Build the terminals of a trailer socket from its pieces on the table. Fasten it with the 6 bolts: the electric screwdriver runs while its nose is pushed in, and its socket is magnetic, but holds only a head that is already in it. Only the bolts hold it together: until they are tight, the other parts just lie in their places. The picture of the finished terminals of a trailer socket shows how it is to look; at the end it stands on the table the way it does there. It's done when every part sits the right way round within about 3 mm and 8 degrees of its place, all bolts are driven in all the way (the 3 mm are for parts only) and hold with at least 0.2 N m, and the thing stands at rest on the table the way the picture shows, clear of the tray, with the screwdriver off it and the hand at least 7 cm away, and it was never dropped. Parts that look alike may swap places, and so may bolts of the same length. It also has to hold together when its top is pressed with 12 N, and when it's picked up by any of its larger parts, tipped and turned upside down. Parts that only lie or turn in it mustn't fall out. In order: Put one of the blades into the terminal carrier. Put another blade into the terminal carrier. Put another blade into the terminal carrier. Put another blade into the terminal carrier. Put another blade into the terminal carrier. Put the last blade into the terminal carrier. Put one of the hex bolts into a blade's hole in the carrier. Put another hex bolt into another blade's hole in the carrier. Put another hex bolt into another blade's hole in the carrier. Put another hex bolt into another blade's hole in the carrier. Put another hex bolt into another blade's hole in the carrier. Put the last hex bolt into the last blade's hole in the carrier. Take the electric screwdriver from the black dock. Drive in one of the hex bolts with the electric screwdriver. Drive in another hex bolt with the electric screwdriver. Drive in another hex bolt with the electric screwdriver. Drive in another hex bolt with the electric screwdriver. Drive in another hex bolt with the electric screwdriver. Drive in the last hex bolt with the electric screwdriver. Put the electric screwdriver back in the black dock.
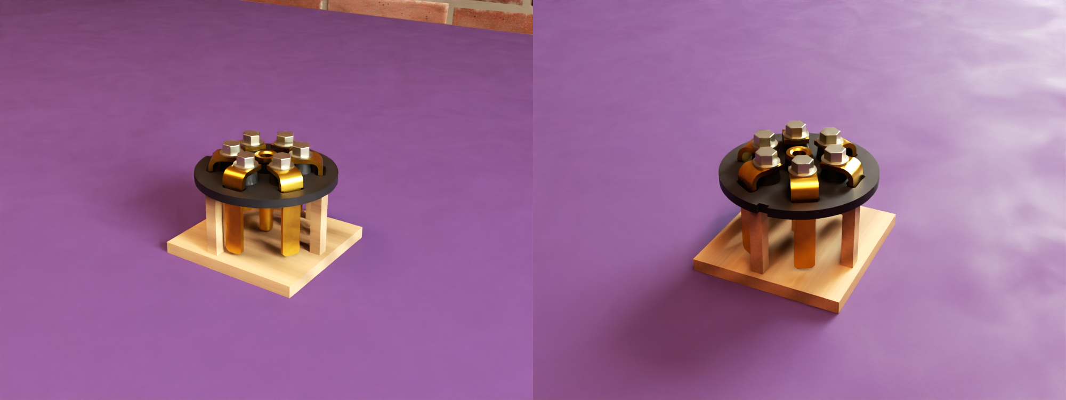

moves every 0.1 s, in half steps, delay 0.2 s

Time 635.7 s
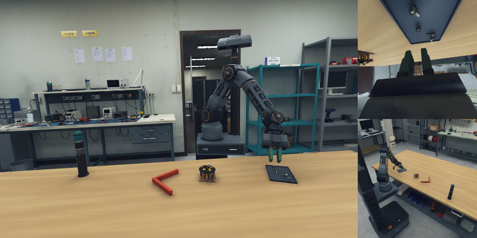C508 R600581426477578442594502466020e580480504

R500514500
R500508500
R498504501
hold
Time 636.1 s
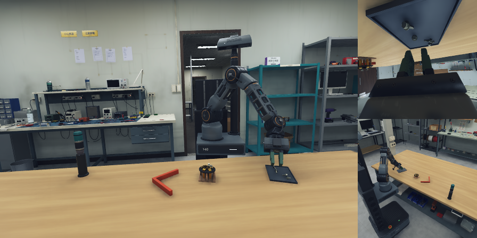C508 R602585426476577441593499462020e583483502

hold
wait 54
R500500500500500500497
R502504499
R503510501497498499496
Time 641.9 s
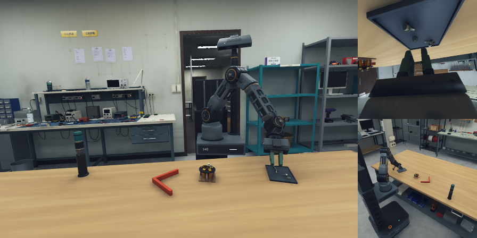C508 R601586426476577441593500462020e583483502

R503516501
R501518502
R500516500
R500512500
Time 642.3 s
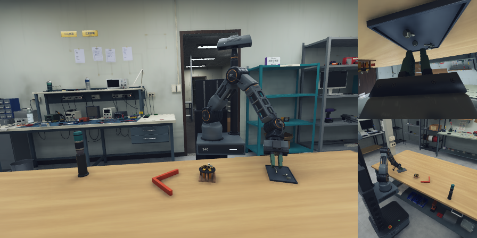C508 R602588426477576440593499463016e583484501

R500508500
R500506500500500500497
R500504500
hold
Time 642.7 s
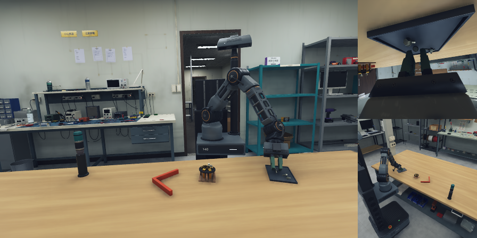C508 R602591426477576440593499463016e584485499

R500500500500500500497
R498500501500500500497
hold
R500500500500500500497
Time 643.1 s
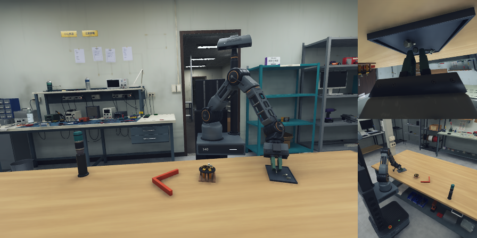C508 R602591426477576440593499463011e585486499

hold
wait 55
R500492500
R500480500
R497464499501502497500
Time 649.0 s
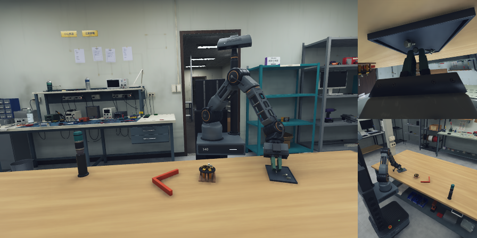C508 R602591426477576440593499463011e585486499

R496448500505508491500
R481438502508514485500
R460438504510518480500
R444454503513522476500
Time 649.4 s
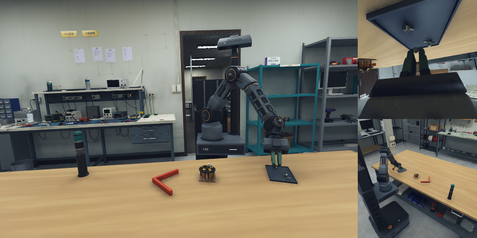C508 R602584426478578441592497461011e582482503

R434474501513524476500
R434490501513524476500
R435498503513522476500
R437502503513522476500
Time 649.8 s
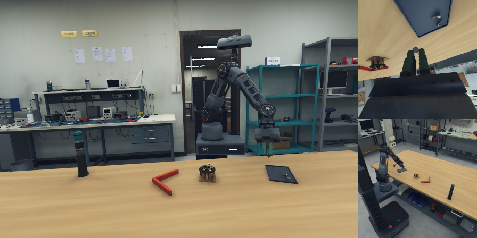C508 R591574427483586452583486446011e571475508

R441502502513524476500
R444502503513524476500
R444500503513522476500
R445500502513522476500
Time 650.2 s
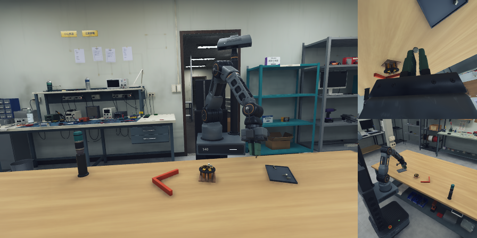C508 R577574427492592463569478431011e564473509

R447500501515524475500
R447502501513524476500
R447500501513522476500
R446500504513522476500
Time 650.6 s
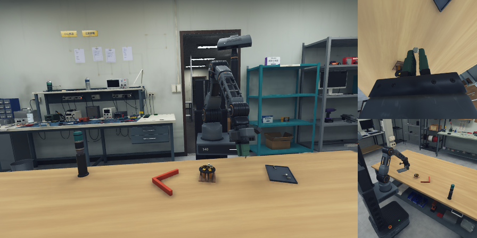C508 R565574427505596473552475418011e558473507

R447500501513524476500
R447500501513524476500
R445500500513522476500
R445500502513522476500
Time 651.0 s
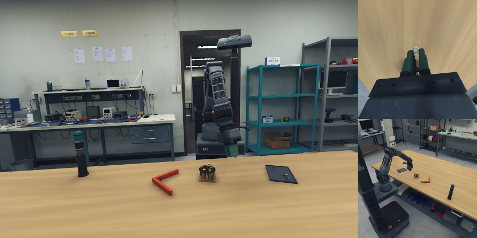C508 R554574428518596480532475409011e551475505

R443500501513524476500
R442498499513524476500
R438498501513522476500
R434500501513522476500
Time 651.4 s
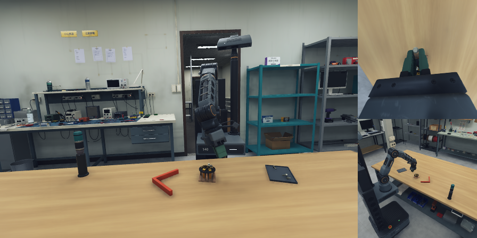C508 R542574428533593485512480403011e544478502

R429500501513522476500
R428502499513522476500
R432508497512520479500
R445518497510516484500
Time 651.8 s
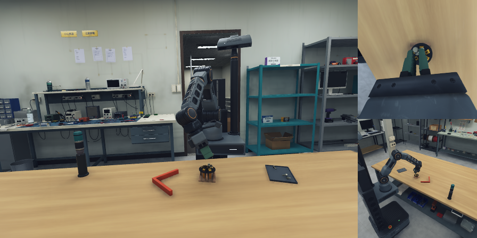C508 R528573427547587488493490401011e534483498

R467528496506512488500
R488532497503508492500
R499526498
R504518498
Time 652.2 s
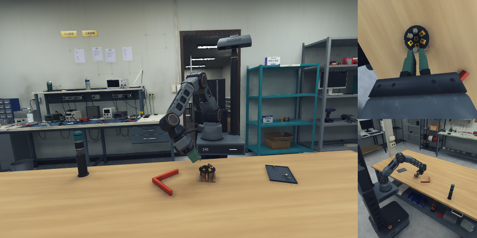C508 R516577427557582487480499402011e525490494

R506510499
R504506500
hold
hold
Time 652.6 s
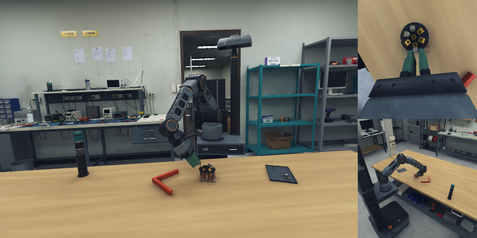C508 R516581426558581487478500402011e524492492

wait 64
R502500499
R504502500
R506502499
R506502499501500502500
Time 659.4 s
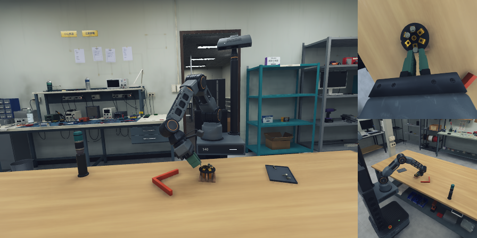C508 R517581426558581487478500402011e524492492

R509502500
R509502500499500503500
R504502500
R503502501
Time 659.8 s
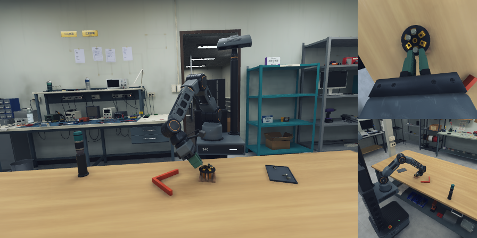C508 R519582426557581487478500402011e525492492

R503502501
hold
R502500499
hold
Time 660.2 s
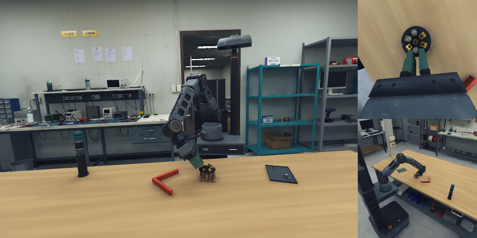C508 R519582426556582487478499402011e525491492

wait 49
R498502501
hold
hold
R502502499
R502504499
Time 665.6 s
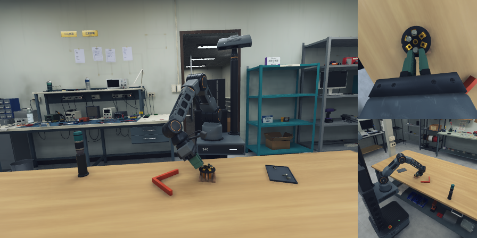C508 R519583426556582487478499402011e525491492

hold
R500502500
R500504500
hold
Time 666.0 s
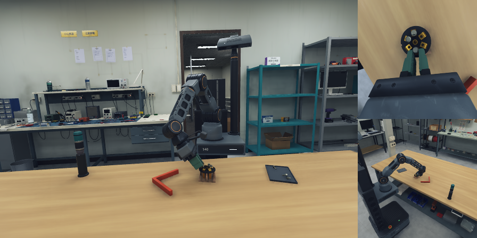C508 R519583426556582487478499402011e525492492

R500504500
R500504500
R500504500
hold
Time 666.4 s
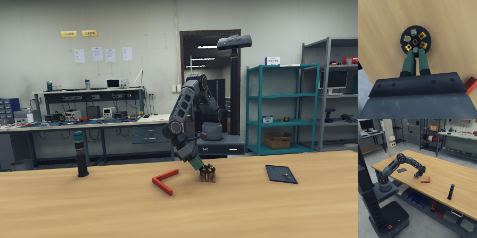C508 R519584426556582487478499402011e525492491

R500502500
hold
hold
hold
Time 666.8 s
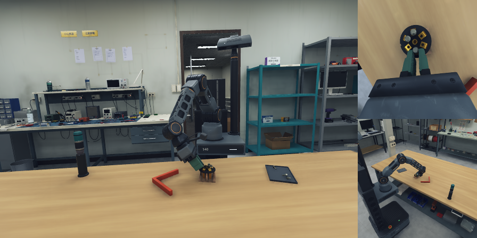C508 R519585426556582487478499402011e525492491

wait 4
R500500500500500500504
hold
hold
hold
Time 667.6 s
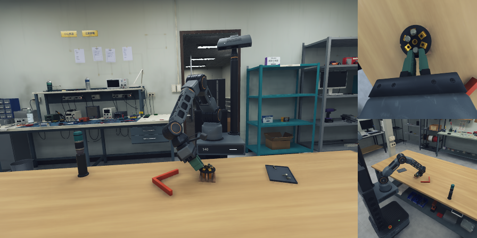C508 R519585426556582487478499402011e525492491

hold
hold
hold
hold
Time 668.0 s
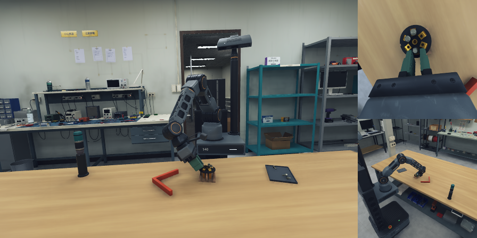C508 R519585426556582487478499402015e525492491

hold
hold
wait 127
R500496500
R494484501
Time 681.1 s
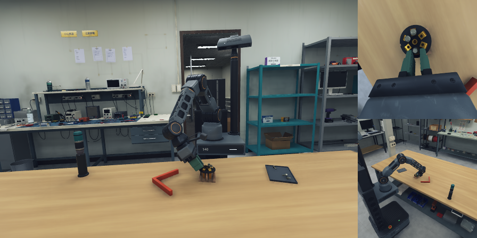C508 R519585426556582487478499402015e525492491

R495470503501500502500
R505458502502500508500
R529456500502500514505
R563470497506502522500
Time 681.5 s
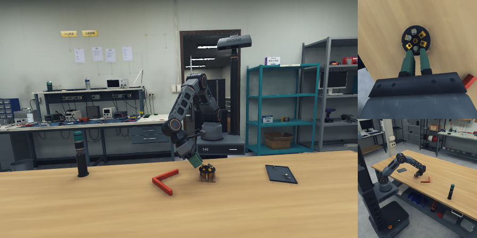C508 R519580427555582487478499402015e525491492

R588486493509502529500
R596496492510502535500
R592500493508502536500
R588502493508502536500
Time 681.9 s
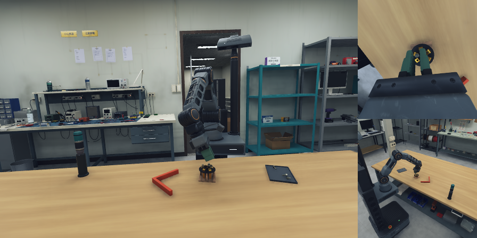C508 R533575426539592491477500403017e536483496

R582500491510502535500
R579500493510502535500
R577500494511502537500
R577500494511502537500
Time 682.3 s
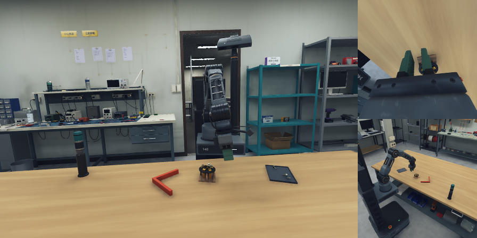C508 R552575425512599497476500403020e550480497

R576500492510502535500
R577500494508502536500
R579500493509502538500
R581498494511502537500
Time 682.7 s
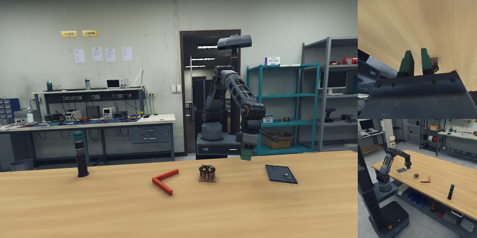C508 R569575424485599505475501403020e562483494

R585498492510502535500
R590500492508502536500
R594504493508500534500
R585516492509500529500
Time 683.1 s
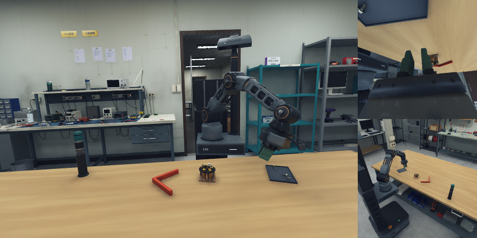C508 R587575423459590512473500404020e576492488

R566528495506502522500
R539538497505502515500
R517538498503500510500
R504534500
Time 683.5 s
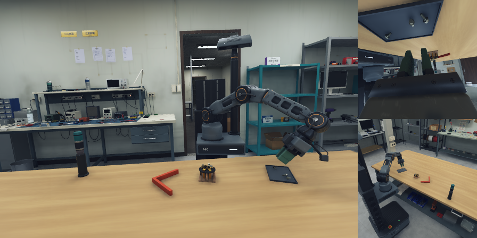C508 R604579422441579516472500404020e591510482

R500524500501500502500
R500514500
R500508500
R500502500
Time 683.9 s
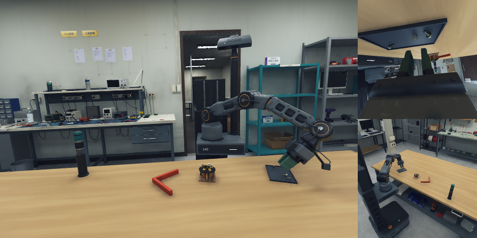C508 R605585422438577518472500404020e594517480

hold
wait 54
R500500500500500500497
R499506498500496500500
R498512496500494500506
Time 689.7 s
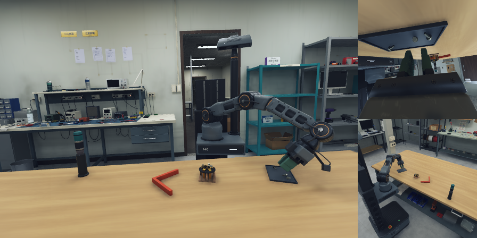C508 R605586421439577518472500404020e594518480

R499518498
R500520500
R500516500
R500510500
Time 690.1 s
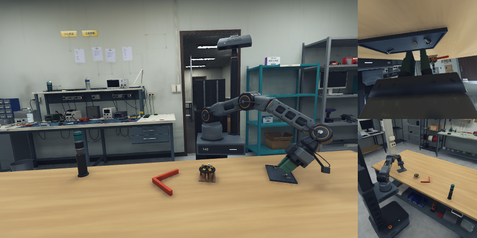C508 R605589421438577516475500403016e594519480

R500506500
R500506500500500500497
R500504500500500500497
R500500500498500501497
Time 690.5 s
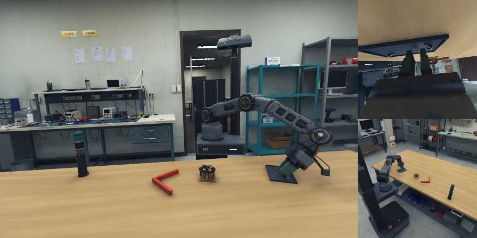C508 R605591421438577516475500403013e594520479

hold
R500500500500500500497
hold
hold
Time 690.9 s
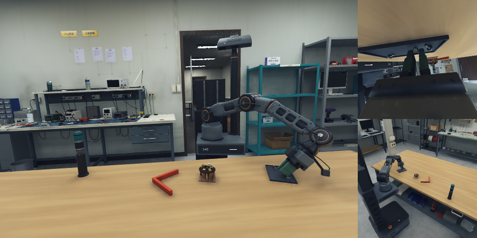C508 R605591421438577516475499403011e594521479

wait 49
R500494500
R498482501
R490472503498502496500
R470468508494506492500
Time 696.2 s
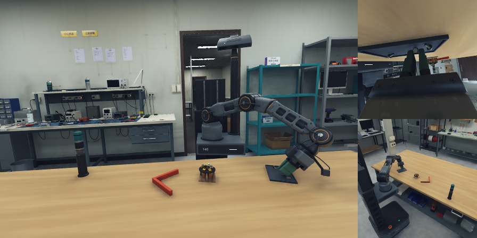C508 R605590421438577516475499403011e594521479

R450472511488510488500
R434480516483514484500
R429488519481518478500
R431492518478520477500
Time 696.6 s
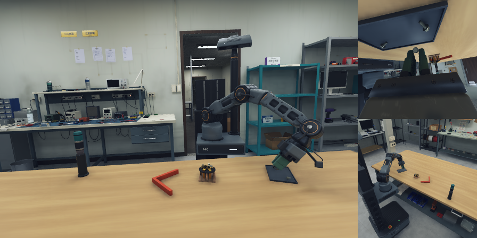C508 R597584423444582514469495405011e590509482

R437494517479520479500
R443496514481518478500
R444496513480518476500
R446496513478520477500
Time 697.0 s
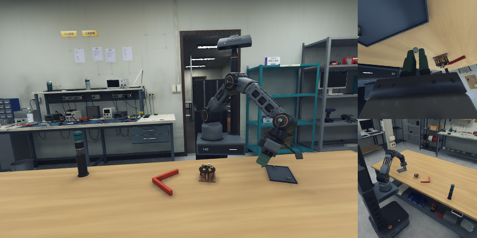C508 R582583426460591507454487412011e578493488

R448496512479520479500
R450496511479518479500
R450496511479518479500
R450494511479520479500
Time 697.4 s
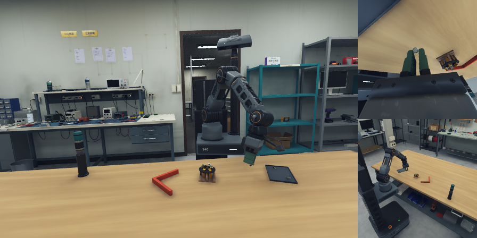C508 R571582429476597497440483422011e568483494

R450494511480520476500
R450494511480518476500
R450494511479518479500
R450494511479518479500
